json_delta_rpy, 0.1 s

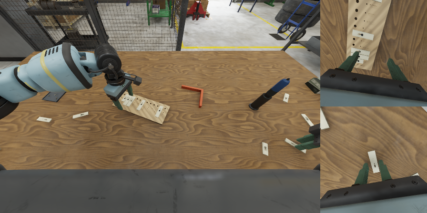R 333 -598 787, 0 0 -100, -70 71 0, 30. L 519 164 850, 0 0 -100, -92 38 0, 82. Base. Head 0 55. Camera 203 0 1248, 57 0 -82, 0 -100 0

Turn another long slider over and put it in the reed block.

{"right": {"position": {"x": -0.6, "y": -0.1, "z": -5.0}, "grip": 0.36}}
